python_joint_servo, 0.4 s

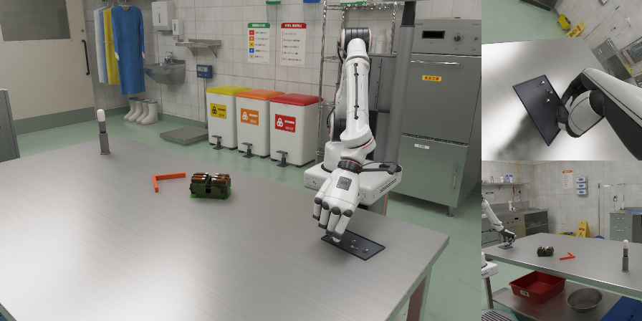R joints -31 16 117 -60 21 55, 590 262 10, 5 -13 -99, 96 28 1, 0, tips 24 54 155, 26 78 157, 9 62 95, -14 58 85, -30 58 77. Torso joints 367. Base. Camera 1534 720 598, -72 -62 -33, -65 76 -1
arm.servo_j([-0.538, 0.283, 2.047, -1.054, 0.375, 0.968])
arm.gripper.move(0.000)
arm.move_thumb(0.024, 0.054, 0.155)
arm.move_index(0.026, 0.078, 0.157)
arm.move_middle(0.009, 0.062, 0.095)
arm.move_ring(-0.014, 0.058, 0.085)
arm.move_little(-0.030, 0.058, 0.077)
torso.move(0.367)
base.move(0.000, 0.000, 0.000)

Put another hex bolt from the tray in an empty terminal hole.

arm.servo_j([-0.600, 0.306, 1.994, -1.141, 0.612, 1.170])
arm.move_thumb(0.025, 0.057, 0.153)
arm.move_index(0.026, 0.076, 0.156)
arm.move_middle(0.009, 0.062, 0.099)
arm.move_ring(-0.014, 0.058, 0.086)
arm.move_little(-0.030, 0.057, 0.078)
